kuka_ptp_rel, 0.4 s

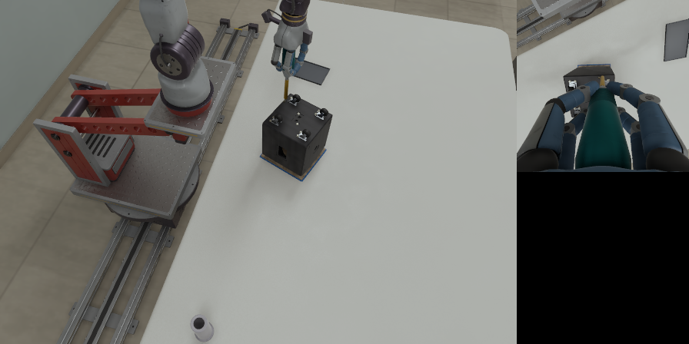R joints 2 -7 126 1 62 -72, 633 -10 300, -2 1 -100, 35 94 0, 9, tips 20 -12 145, 18 13 146, -18 6 143, -18 -6 143. Torso joints 355. Base. Camera 764 -795 1001, -14 52 -84, 96 27 0

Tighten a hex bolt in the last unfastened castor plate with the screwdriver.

PTP_REL {A1 -0.02, A2 0.16, A3 0.32, A4 0.00, A5 -0.47, A6 0.02}
GRIP(0.6)
